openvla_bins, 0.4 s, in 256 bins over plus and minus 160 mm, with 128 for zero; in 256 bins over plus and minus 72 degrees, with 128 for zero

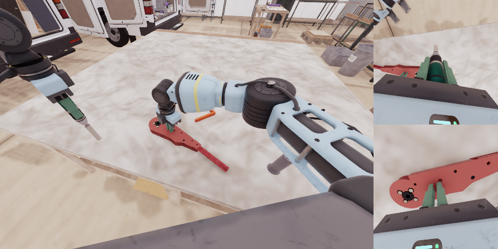R -79 20 600, -1 65 76, 73 52 -44, 8. L -347 -40 385, 0 66 75, -79 -46 40, 30. Base. Head -10 49. Camera 513, 0 -65 -76

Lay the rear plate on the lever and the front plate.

128 129 129 128 128 128 45 128 128 128 128 128 128 0 128 128 128 128 128
